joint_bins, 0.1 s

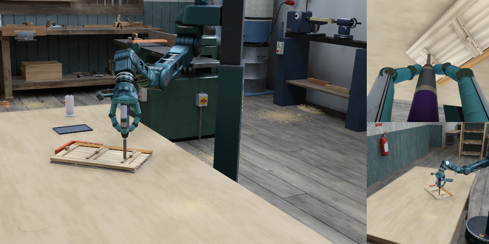R joints -76 66 54 18 -81 158, 198 631 134, -2 5 -100, 20 -98 -5, 23, tips 0 -21 151, 17 10 150, -16 10 150. Torso joints 489. Base. Camera -239 2198 593, 14 -96 -26, -99 -16 3

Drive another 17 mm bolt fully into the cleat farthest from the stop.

128 128 128 128 128 128 14 128 128 128 128 128 128 128 128 128 128 128 128 128
